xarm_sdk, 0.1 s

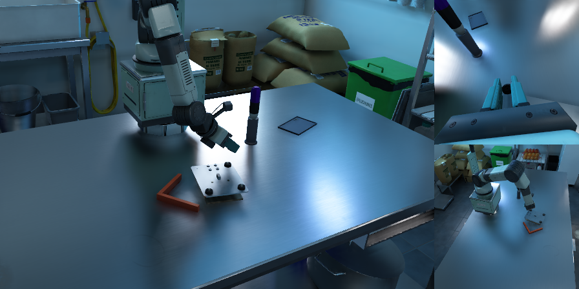R 401 58 90, -8 74 -67, 99 11 0, 22. Camera 1450 -645 749, -75 47 -46, 50 86 6
arm.set_servo_cartesian([401.1, 58.1, 89.9, 179.9, -48.3, 96.3])
arm.set_gripper_position(199)

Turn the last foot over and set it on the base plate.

arm.set_servo_cartesian([394.8, 33.8, 90.5, 179.8, -56.4, 91.1])
arm.set_gripper_position(150)
